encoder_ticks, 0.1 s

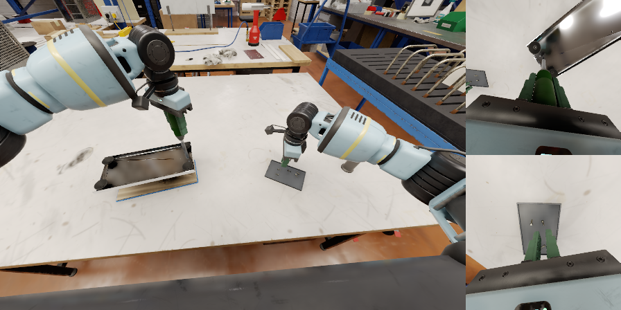R joints 95 39 -74 90 72 -91 154, 552 -235 60, 0 0 -100, 96 -29 0, 12. L joints 122 25 -84 80 92 -98 19, 577 130 231, 0 0 -100, 60 80 0, 31. Torso joints 396. Base. Camera 195 -6 537, 65 -5 -76, -8 -100 0
3128,2497,1211,3068,2872,1009,3800,12,3435,2327,1088,2954,3098,932,2260,31,396,0,0,2048

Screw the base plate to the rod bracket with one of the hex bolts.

3128,2496,1211,3067,2872,1009,3800,12,3431,2328,1087,2954,3098,933,2260,1,396,0,0,2048
